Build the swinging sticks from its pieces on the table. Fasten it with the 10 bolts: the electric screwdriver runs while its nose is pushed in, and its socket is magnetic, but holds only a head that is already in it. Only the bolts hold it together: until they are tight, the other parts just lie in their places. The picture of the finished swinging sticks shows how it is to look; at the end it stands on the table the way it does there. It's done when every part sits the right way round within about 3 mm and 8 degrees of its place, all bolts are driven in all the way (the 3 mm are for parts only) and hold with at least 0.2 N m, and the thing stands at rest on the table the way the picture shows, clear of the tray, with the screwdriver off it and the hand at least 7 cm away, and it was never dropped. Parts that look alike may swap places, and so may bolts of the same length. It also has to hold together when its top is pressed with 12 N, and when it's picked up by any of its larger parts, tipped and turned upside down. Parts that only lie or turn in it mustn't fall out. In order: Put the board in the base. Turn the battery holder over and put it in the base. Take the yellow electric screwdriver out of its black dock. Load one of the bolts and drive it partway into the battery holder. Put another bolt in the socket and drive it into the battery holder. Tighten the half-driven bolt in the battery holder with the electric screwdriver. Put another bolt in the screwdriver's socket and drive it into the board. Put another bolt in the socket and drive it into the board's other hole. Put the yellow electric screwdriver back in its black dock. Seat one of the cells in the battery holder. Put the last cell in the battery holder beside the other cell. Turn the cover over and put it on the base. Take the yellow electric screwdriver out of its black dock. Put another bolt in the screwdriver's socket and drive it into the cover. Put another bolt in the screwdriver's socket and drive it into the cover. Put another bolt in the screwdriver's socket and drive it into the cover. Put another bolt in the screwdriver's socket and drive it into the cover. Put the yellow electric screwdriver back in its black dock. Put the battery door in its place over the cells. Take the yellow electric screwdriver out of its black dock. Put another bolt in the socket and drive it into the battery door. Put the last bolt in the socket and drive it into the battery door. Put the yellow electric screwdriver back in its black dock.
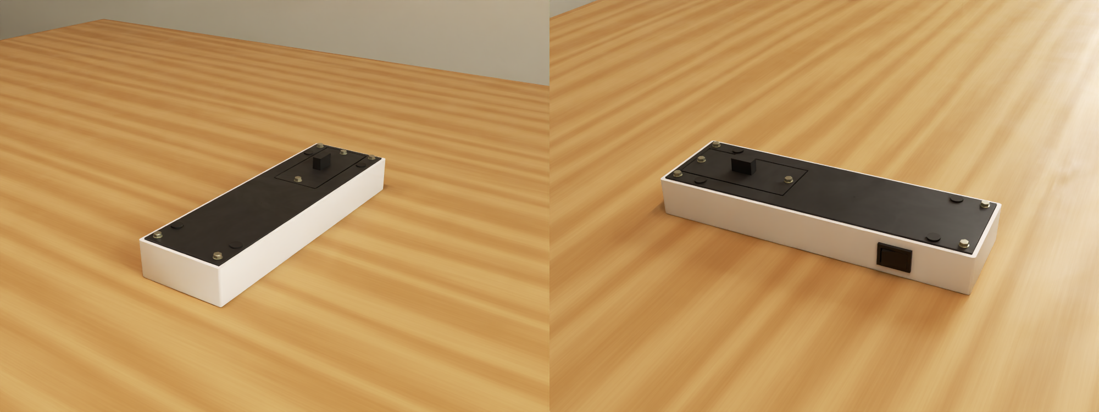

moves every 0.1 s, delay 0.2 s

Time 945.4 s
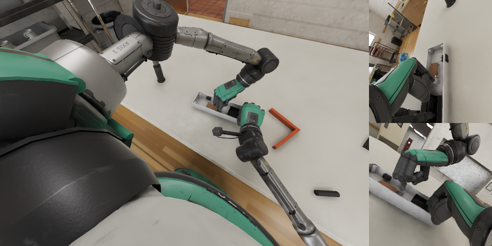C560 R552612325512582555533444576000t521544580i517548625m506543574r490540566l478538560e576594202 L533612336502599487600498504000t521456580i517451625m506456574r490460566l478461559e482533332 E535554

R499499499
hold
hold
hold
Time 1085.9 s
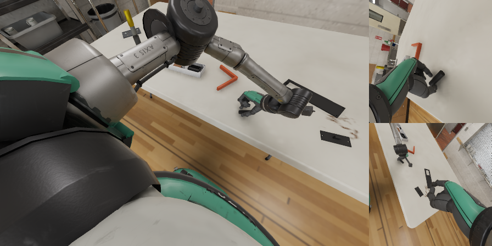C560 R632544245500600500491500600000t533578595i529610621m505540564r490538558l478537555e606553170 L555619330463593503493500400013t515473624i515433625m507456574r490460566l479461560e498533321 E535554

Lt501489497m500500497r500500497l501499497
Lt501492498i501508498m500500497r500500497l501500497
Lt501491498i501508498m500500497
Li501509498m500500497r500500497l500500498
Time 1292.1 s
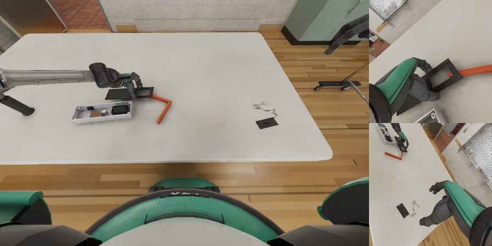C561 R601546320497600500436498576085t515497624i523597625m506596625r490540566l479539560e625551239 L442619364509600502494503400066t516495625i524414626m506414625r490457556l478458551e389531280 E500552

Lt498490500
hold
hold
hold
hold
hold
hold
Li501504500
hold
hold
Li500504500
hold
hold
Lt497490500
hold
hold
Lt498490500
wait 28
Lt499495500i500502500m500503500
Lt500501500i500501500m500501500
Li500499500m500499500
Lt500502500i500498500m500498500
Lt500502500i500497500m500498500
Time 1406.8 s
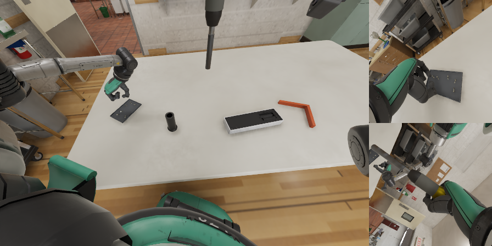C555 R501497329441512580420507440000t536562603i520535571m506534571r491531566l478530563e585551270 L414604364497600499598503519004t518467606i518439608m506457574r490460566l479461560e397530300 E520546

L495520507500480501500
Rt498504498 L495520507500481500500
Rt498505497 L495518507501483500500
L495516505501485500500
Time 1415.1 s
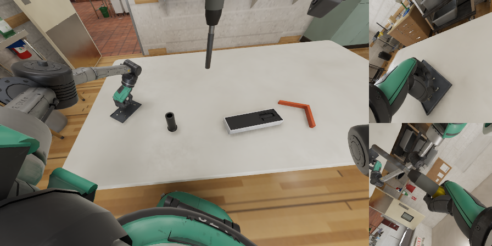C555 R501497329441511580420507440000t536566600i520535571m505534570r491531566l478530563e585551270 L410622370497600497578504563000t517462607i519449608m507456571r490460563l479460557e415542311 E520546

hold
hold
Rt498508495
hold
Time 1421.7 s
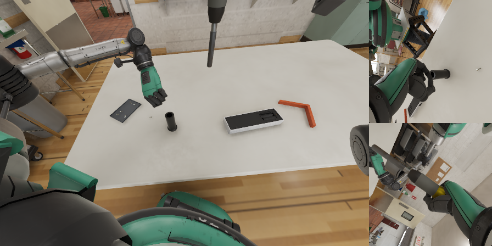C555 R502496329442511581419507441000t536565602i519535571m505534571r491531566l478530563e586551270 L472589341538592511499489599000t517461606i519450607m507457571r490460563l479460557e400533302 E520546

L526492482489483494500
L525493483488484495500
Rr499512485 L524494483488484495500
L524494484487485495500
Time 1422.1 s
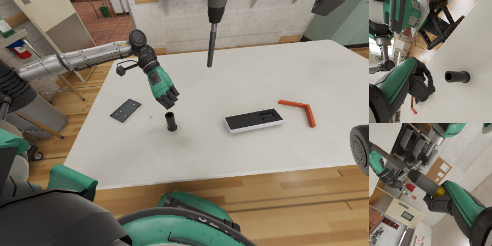C555 R502496329442511581419507441000t536565602i519535571m505534571r491531566l478530563e586551270 L484585333542590508475503597000t517461606i519450607m507457571r490460563l479460557e398534301 E520546

L522494485487485495500e497500497
L521494485486485496500
L519494486486485496500
L518495487485486496500
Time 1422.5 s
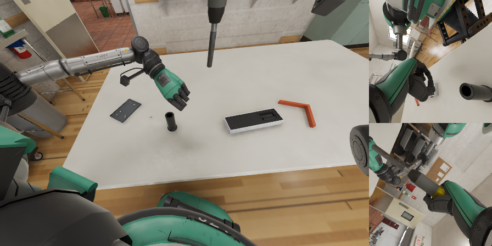C555 R502496329442511581419507441000t536565602i519535571m505534571r491531566l478530563e586551270 L492583327546589502458519589000t517461606i519450607m507457571r490460563l479460557e398535300 E520546

L517495489485487496500
L516495489485487497500
L515496489485488497500
L514496490484488497500
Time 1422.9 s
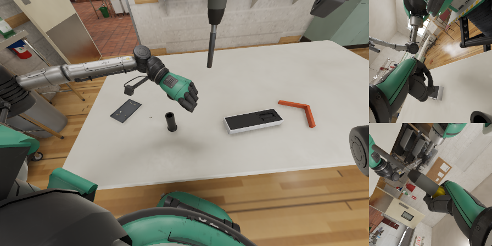C555 R502497329442511581419507441000t536565602i519535571m505534571r491531566l478530563e586551270 L501580321551586493442540571000t517461606i519450607m507457571r490460563l479460557e397537299 E520546

L513497490484488497500
L512497491484489497500
L511498492484490497500
Rm500510485 L510498493483490497500
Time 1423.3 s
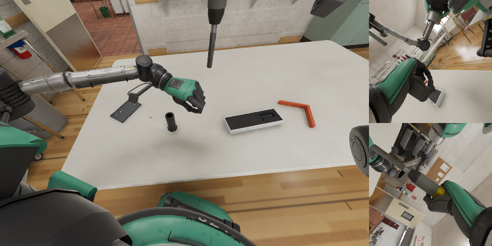C555 R502497329442511581419507441000t536565602i519535571m505534571r491531566l478530563e586551270 L507579317556581484433556549000t517461606i519450607m507457570r490460563l479460557e396538298 E520546

L509499494483490498500
L509499494483490498500
Ri502509487 L508499495482491497500
L507499496482491497500
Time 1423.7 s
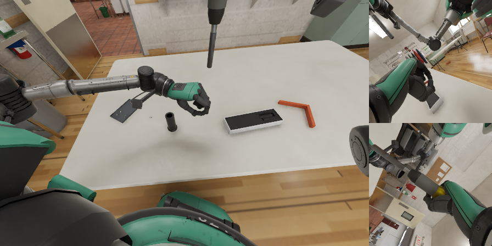C555 R502497329442511581419507441000t536565602i519535571m506534570r491531566l478530563e586551270 L512578314561574474430567525000t517461606i519450607m507457570r490460563l479460557e395541297 E520546

L506499497482492497500
L505498497482492497500
L504497497481493497500
L504498498481493498500
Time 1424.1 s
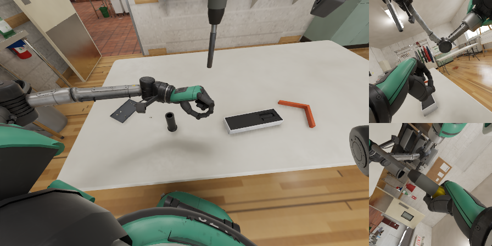C555 R502497329442511581419507441000t536565602i520535571m506534570r491531566l478530563e586551270 L515577312568564464431572499000t517461606i519450607m507457570r490460563l479460557e395543296 E520546

Rm499511486 L503498499482493498500
L502497499482493497500
L501495500481494497500
L501495500481494497500
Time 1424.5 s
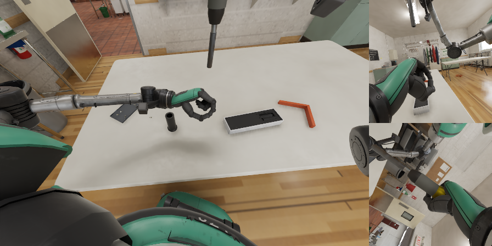C555 R502497329442511581419507441000t536565602i520535571m506534570r491531566l478530563e586551270 L517576311573553456434571476000t517461606i519450607m507457570r490460563l479460557e394546294 E520546

L501494501481495497500
L500495501482495497500
L500495502481495496500
L499495502481495496500
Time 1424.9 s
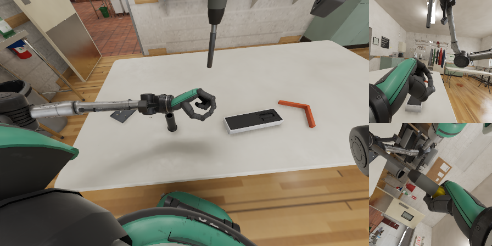C555 R502497329442511581419507441000t536565602i520535571m505534570r491531566l478530563e586551270 L517573311579536450441563450000t517461606i519450607m507457570r490460563l479460557e393548293 E520546

Rt498509495 L498494502481496496500
L497494502481496497500
L497494503481497497500e498498498
Rt498509494 L497495503481497496500
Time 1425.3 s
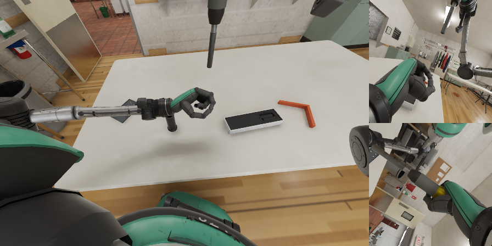C555 R502497329442511581419507441000t536565602i520535571m505534570r491531566l478530563e586551270 L517571312584518449447550431000t517461606i519450607m507457570r490460563l479460557e392550291 E520546

L497495504481497496500
L496496503481497496500
Ri501510486 L495496504481497496500
L494497504481497496500
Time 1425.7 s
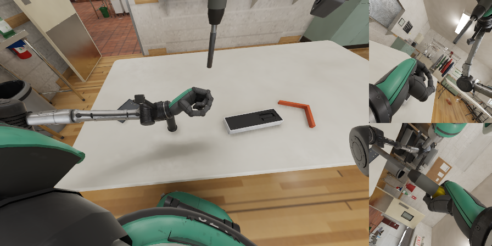C555 R502497329442511581419507441000t537565603i520535571m505534570r491531566l478530563e586551270 L516568313586502449452535419000t517461606i519450607m507457570r490460563l479460557e391549290 E520546

L495497504482498496500
L496498503483498496500
Rm500511487 L497498502487499497500
Rt497509494l500509481 L498499501491499498500
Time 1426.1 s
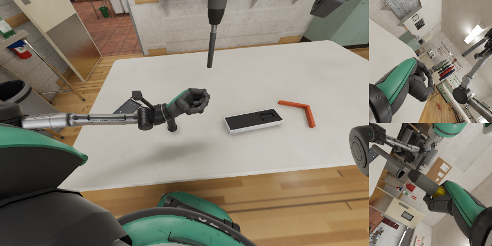C555 R502497329442511581419507441000t537565602i520535571m505534570r491531566l478530563e586551270 L514566315588482455457512411000t517461606i519450607m507457570r490460563l479460557e390549288 E520546

hold
L500499500
Rr498511484 L500499500500500500500
hold
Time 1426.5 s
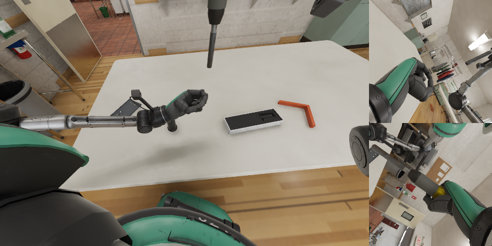C555 R502497329442511581419507441000t536565602i520535571m506534571r491531566l479530563e586551270 L513565316588474460459500409000t517461606i519450607m507457570r490460563l479460557e389550287 E520546

hold
hold
hold
hold
Rm499511486
hold
hold
hold
hold
hold
Rr499511485
hold
hold
Rl499508482
hold
hold
hold
hold
hold
hold
Rm500511486
hold
hold
Rl500508481
hold
hold
hold
hold
hold
hold
hold
hold
hold
Ri502510487
hold
hold
hold
hold
Rm499511486
hold
hold
hold
hold
hold
hold
hold
Ri501509486
hold
hold
hold
Rr499512485
hold
hold
hold
hold
Rt497509495
hold
hold
hold
hold
hold
Rt497509494
hold
Rl500509481
hold
hold
Rt498509494
hold
hold
hold
hold
hold
Rm500510485
hold
hold
hold
hold
Rm500511486
hold
hold
Rl500508482
Rm499511486
hold
hold
Ri502510487
Rl499508482
hold
hold
hold
hold
Rr498511484
hold
hold
hold
hold
Rl500508482
hold
hold
hold
hold
Rr499511485
Rm500511487
hold
hold
hold
Ri501509486
hold
Rm499511486
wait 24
Rl501509481
hold
Rm500511486
hold
Rl500508481
Ri502509486
hold
Rr499512485
Rl499508482
hold
hold
hold
hold
hold
hold
hold
hold
hold
hold
Rt498509494
hold
hold
hold
Rm499511486l500508481
Rt497509494
Ri501510487
hold
hold
Rr499511485
hold
hold
hold
hold
hold
hold
hold
hold
Rr498511485
Rt497508495
hold
hold
hold
Rm500510485
hold
Ri502509486
hold
Rr499511485
hold
hold
Rm499511486
hold
hold
hold
hold
hold
hold
hold
hold
hold
hold
Rt498508495
hold
hold
hold
Ri501510486
hold
hold
hold
hold
Rm500511487
hold
hold
hold
hold
hold
hold
hold
hold
hold
hold
hold
hold
Rm499511486
hold
hold
Rr499512485
hold
hold
hold
hold
hold
hold
hold
hold
hold
hold
Rm500511486
hold
hold
hold
hold
Ri502510487
hold
hold
hold
hold
hold
hold
hold
Rm499511486
hold
hold
hold
hold
hold
hold
hold
hold
hold
hold
hold
Ri501509486
hold
hold
hold
hold
hold
hold
hold
hold
hold
Rr498511484
Rt497509495m500511486
hold
hold
hold
hold
Rt497509494
hold
hold
hold
hold
hold
hold
Rr499512485
Lt501496498i501503498
L502500501502500501500t502489494i502509494m500500499r500499499l500500499
Ri502509487 L505501503505499503500t502483489i503514489m500500497r500499498l500500498
L508502506508498505500t503481487i504516487r500500497
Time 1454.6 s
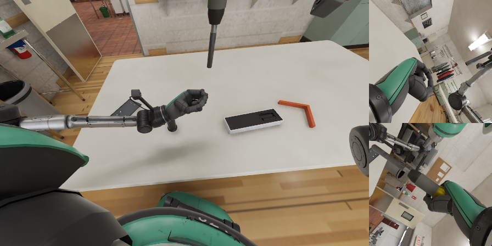C555 R502497329442511581419507441000t536565602i519535571m506534571r491531566l478530563e586551270 L513565316588474460459500409000t518461606i520450607m507457571r490460563l479460557e389550287 E520546

L511503509511497508500m500500497r500500497l501499498
Rt498508494 L513503512514497509500t503481487m500500497r499500497l501499498
L514503514515496510500m500500497l500499498
Rm499511486 L512504516515495511500i504517487m500500497r500499498l500500498
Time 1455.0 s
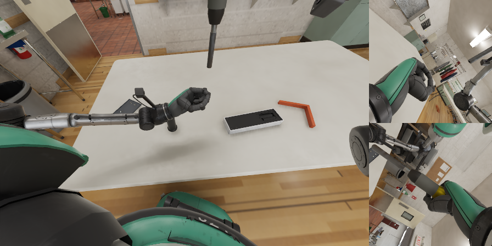C555 R502497329442511581419507441000t536565602i520535571m506534571r491531566l478530563e586551270 L516567319590483460460507408000t517459606i519450607m507457567r490459560l479460555e390551288 E520546

L511503518516494511500i504516488l500500499
L508503521516493511500t502488492i502510493m500500502r500500501l501501501
Rt498508496l501509481 L507503523515493511500t501498497i500500498m500500508r500503504l501501504
L504503525514492512500t500503500i499494500m500500507r500501507l500501506
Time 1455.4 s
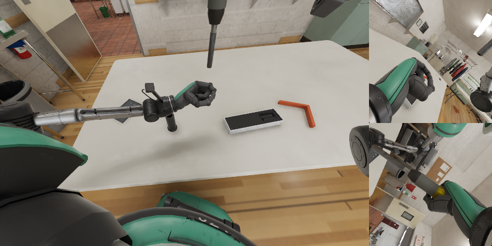C555 R502497329442511581419507441000t536566601i520535571m505534571r491531566l478530563e586551270 L521569325593505464464521409000t517459606i519450607m507456564r490458557l479459552e393553291 E520546

L502502528514491512500i499494501l500501505
L499502528513491512500t500503501m499500502l500501504
Rl500508481 L495503530512490512500m499500502r500500502
L490505533511489512500i500499500m500500502l500500501
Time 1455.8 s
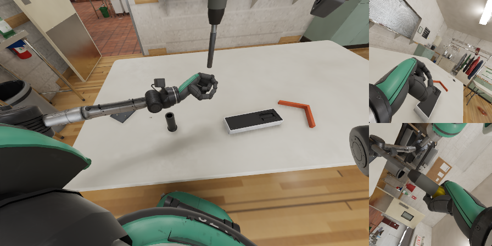C555 R502497329442511581419507441000t537565602i520535571m505534571r491531566l479530563e586551270 L524571336594526477469534411000t517461606i519445607m507457571r490460564l479461558e396558291 E520546

L486506535511488512500t500503500i500497500m500500502
L484504535510488512500
Rl499508482 L481505534508488513500
Rt497508494 L477506534507488513500
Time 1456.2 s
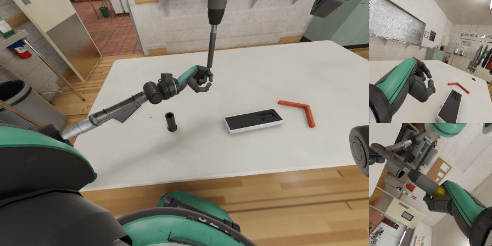C555 R502497329442511581419507441000t537565602i520535571m505534571r491531566l479530563e586551270 L521573348590542493474542413000t518462606i519443608m506457573r490460566l479461560e401572285 E520546

L473508533506487514500
L469509531505487514500
L466510530503487514500
L463512528502487513500
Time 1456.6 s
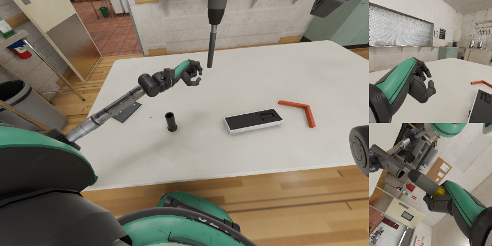C555 R502497329442511581419507441000t537565602i520535571m505534571r491531566l478530563e586551270 L512576362581557513480547414001t517465606i519441608m506457574r490460566l479461560e403575284 E520546

Rt497508496 L462514526501487513500t500502500i499498500
L460516522499488513500
L458517519498489513500
Rt497508495 L457518515497489513500
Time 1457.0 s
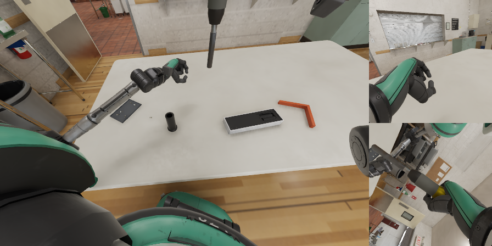C555 R502497329442511581419507441000t536566601i520535571m505534571r491531566l478530563e586551270 L496583376563572530487547413002t517465606i518441608m506457574r490460566l479461560e402575282 E520546

L456519512496489512500
L456519508494489512500
L454519506494489511500
Rl500508481 L454520503493490511500
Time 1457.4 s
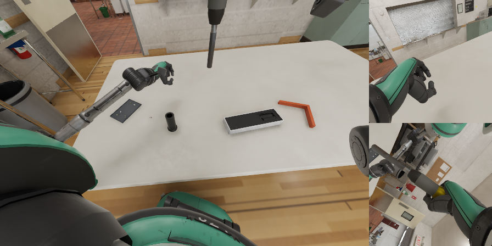C555 R502497329442511581419507441000t536565602i520535571m505534571r491531566l478530563e586551270 L480589383546582534492543410004t517467606i518439608m506457574r490460566l479461560e398572281 E520546

Ri501510486 L454521500492491511500
L455521497491491510500
L455522494491491509500
L456522492490492509500e486483495
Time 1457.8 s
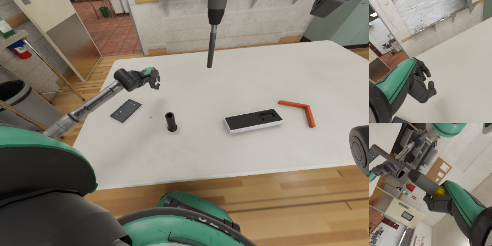C555 R502497329442511581419507441000t536565602i520535571m505534571r491531566l478530563e586551270 L458599385526591531500532405004t517467606i518439608m506457574r490460566l479461560e393568279 E520546

L457522489490492509500
L457522486489492508500
L459521484489493507500
Rm500511486 L462519484490494506500
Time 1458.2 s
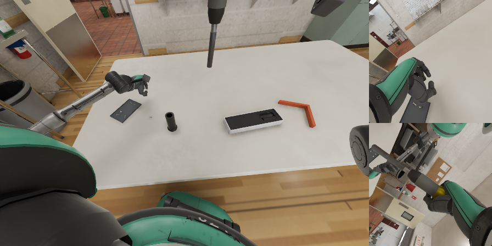C555 R502497329442511581419507441000t536565602i519535571m505534571r491531566l478530563e586551270 L440608381512597521509520402004t517467606i518439608m506457574r490460566l479461560e388562276 E520546

L468516485491495505500
L477511489493496504500
L486507493495497503500
L494504496
